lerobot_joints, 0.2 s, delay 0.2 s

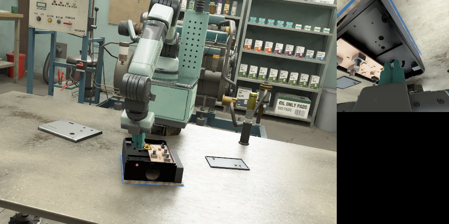R joints -10 61 -8 80 12 65 -1, 472 25 93, -43 3 -90, -4 -100 -1, 6. Camera 1536 284 501, -95 -16 -26, -20 97 14
{"j1.pos": -10.0, "j2.pos": 61.5, "j3.pos": -8.3, "j4.pos": 80.1, "j5.pos": 11.8, "j6.pos": 64.8, "j7.pos": -1.2, "grip.pos": 6}

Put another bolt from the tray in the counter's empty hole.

{"j1.pos": -10.1, "j2.pos": 61.5, "j3.pos": -8.3, "j4.pos": 80.6, "j5.pos": 11.8, "j6.pos": 64.2, "j7.pos": -1.2, "grip.pos": 0}
